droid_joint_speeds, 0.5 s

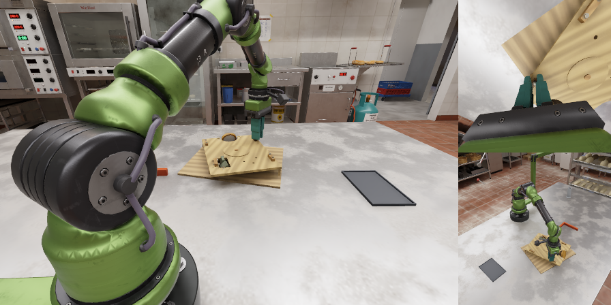R joints 31 53 11 62 -32 78 -96, 505 -237 58, 0 0 -100, -81 59 0, 12. Camera -174 -122 314, 90 -2 -43, -3 -100 -1

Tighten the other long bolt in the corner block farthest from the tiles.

[0.10, 0.06, 0.24, -0.06, -0.25, 0.07, -1.39, 0.87]
